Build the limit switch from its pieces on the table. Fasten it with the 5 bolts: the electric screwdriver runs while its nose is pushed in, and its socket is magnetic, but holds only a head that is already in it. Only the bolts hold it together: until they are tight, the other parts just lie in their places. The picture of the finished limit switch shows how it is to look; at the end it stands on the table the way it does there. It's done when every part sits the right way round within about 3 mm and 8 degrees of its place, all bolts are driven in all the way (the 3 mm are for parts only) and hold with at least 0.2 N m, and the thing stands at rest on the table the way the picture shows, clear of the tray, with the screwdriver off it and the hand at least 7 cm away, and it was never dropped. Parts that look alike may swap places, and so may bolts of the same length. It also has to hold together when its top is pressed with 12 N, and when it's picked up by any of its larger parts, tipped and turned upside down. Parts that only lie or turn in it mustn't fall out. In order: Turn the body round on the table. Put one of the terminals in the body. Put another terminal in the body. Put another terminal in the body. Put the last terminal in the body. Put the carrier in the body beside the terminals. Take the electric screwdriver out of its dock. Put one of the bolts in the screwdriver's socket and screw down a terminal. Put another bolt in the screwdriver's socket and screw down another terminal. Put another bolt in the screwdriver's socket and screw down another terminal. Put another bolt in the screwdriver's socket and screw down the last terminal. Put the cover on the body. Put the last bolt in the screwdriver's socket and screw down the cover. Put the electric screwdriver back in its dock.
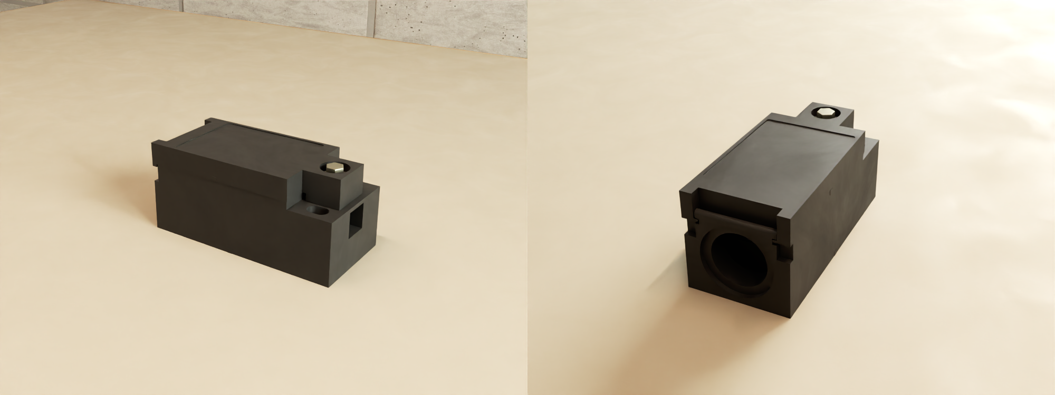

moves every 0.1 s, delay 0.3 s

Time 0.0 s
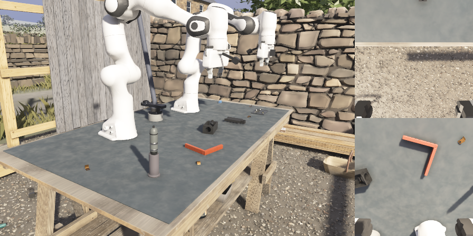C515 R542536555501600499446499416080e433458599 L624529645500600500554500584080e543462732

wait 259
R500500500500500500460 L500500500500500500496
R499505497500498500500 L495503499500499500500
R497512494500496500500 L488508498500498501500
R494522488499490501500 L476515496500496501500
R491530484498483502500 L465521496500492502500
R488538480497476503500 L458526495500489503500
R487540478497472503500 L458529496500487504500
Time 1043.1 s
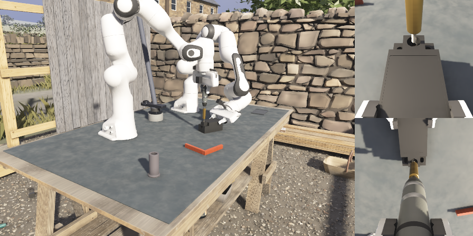C515 R538565621502600501549500413030e433459607 L555610631423544454448500586061e561483704

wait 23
R500501500
R500504500
R500505500
R500504500
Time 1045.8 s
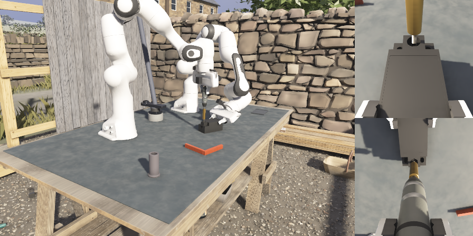C515 R538566621502600501549500413030e433459607 L555610631423544454448500586061e561483704

R500503500
R500502500
R500503500
R500503500
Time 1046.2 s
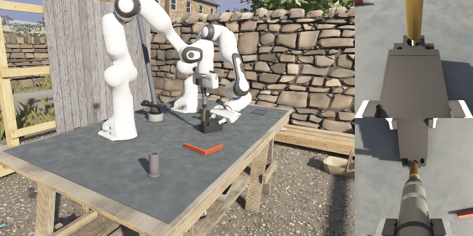C515 R538568621502600501549500413030e434459606 L555610631423544454448500586061e561483704

R500503500
R500502500
R500503500
R499504500
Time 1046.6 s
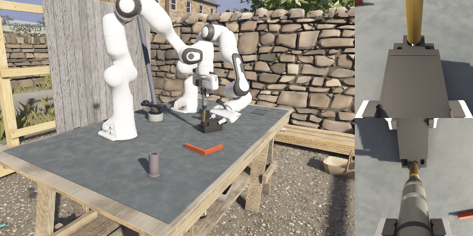C515 R538569621502600501549500413030e436459606 L555610631423544454448500586061e561483704

R499505500
hold
R500504500
R499505500
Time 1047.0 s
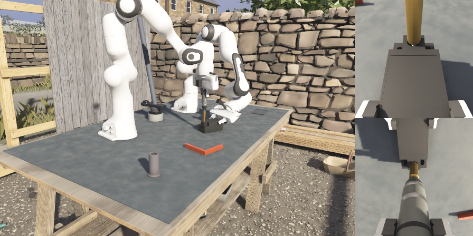C515 R538570621502600501549500413030e436459606 L555610631423544454448500585061e561483704

R499505500
R499505500
R499505500
hold
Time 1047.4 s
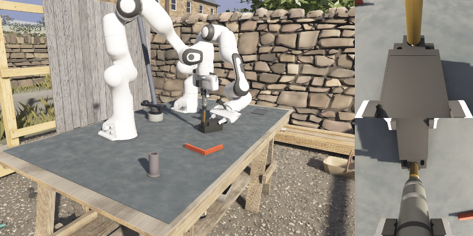C515 R538570621502600501549500413030e436459606 L555610631423544454448500585061e561483704

R499506500
hold
hold
hold
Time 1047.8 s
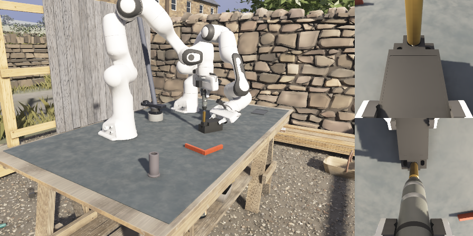C515 R538571621502600501549500413030e437459606 L555610631423544454448500586061e561483704

R499506500
hold
hold
hold
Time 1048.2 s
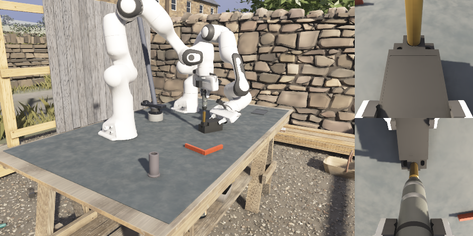C515 R538571621502600501549500413030e437459606 L555610631423544454448500586061e561483704

hold
R499505500
R499506500
hold
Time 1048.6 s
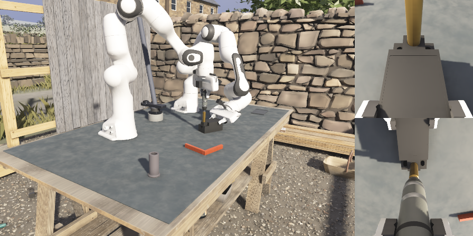C515 R538571621502600501549500413030e437459606 L555610631423544454448500586061e561483704

hold
hold
hold
R499506500
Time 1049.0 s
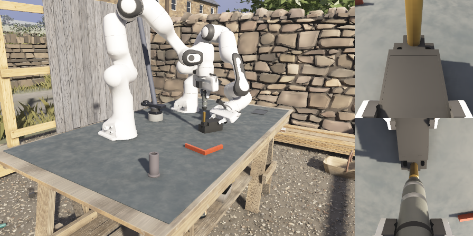C515 R538571621502600501549500413030e437459606 L555610631423544454448500586061e561483704

hold
R499505500
hold
hold
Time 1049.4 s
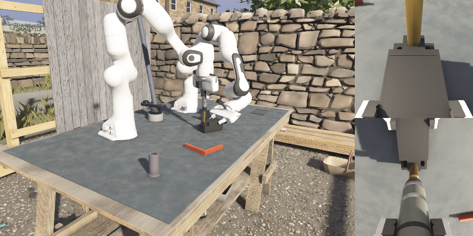C515 R538572621502600501549500413030e438459606 L555610631423544454448500586061e561483704

hold
hold
hold
hold
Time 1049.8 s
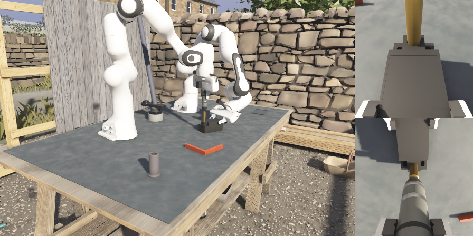C515 R538572621502600501549500413030e438459606 L555610631423544454448500586061e561483704

hold
hold
hold
hold
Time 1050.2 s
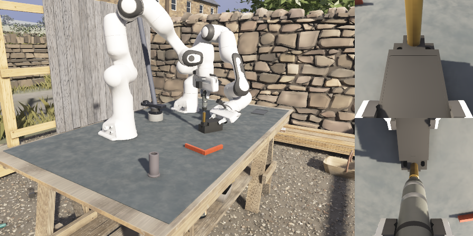C515 R538572621502600501549500413030e438459606 L555610631423544454448500586061e561483704

R499505500
hold
R499505500
hold
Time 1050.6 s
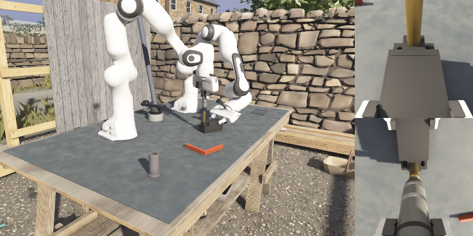C515 R538572621502600501549500413030e438459606 L555610631423544454448500586061e561483704

hold
hold
hold
hold
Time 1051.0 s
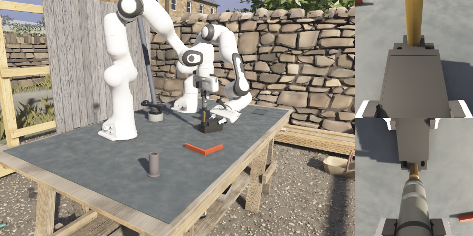C515 R538572621502600501549500413030e438459606 L555610631423544454448500586061e561483704

hold
hold
hold
hold
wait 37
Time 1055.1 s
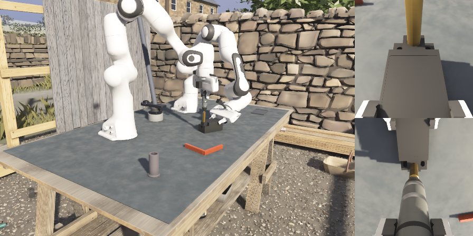C515 R538572621502600501549500413030e438459606 L555610631423544454448500586061e561483704

hold
hold
hold
hold
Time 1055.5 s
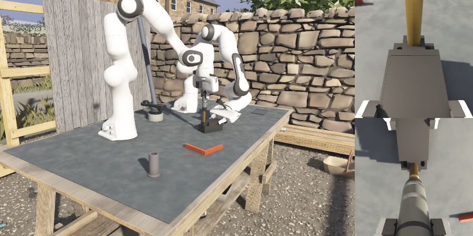C515 R538572621502600501549500413030e438459606 L555610631423544454448500586061e561483704

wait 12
R499504500
R499499500
R499494501
R499490501
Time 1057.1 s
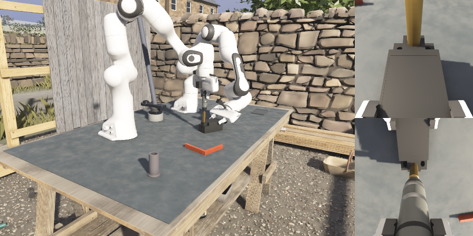C515 R538572621502600501549500413030e438459606 L555610631423544454448500586061e561483704

R500484501
R500475500
R501472500
R500471500e484499499
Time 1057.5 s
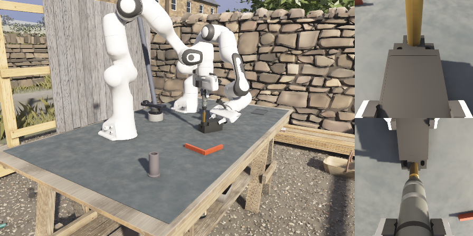C515 R538569621502600501549499413030e435459606 L555610631423544454448500586061e561483704

R500474500 L501500500500500500515
R500479499
R500487499
hold
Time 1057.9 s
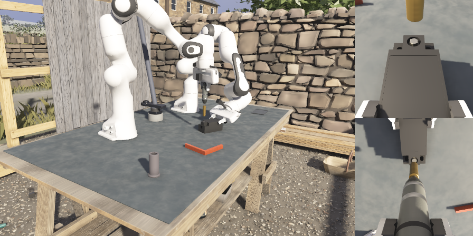C515 R538558621502600501549500413030e428458606 L554610631423544454448500586061e561483704

L501498501
L504495504
L510490507
L517485509
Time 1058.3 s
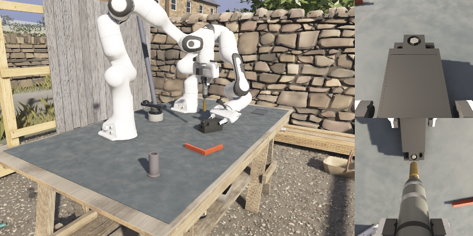C515 R538554621502600501549500413030e427458607 L555610631423544454448500586076e561483704

L521480512498501498500
L521477515496503495500
L517476516492507491500
L512478516486512485500
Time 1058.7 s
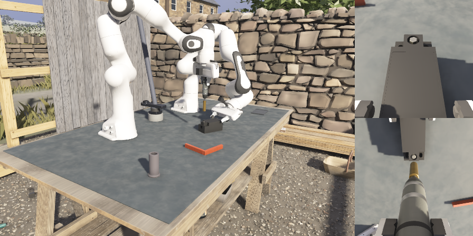C515 R538554621502600501549500413030e427458607 L558606634423544454448500586076e561481707

L509482515482515479500
L506487514480518477500
L504490513480520476500
L504491513481521476500
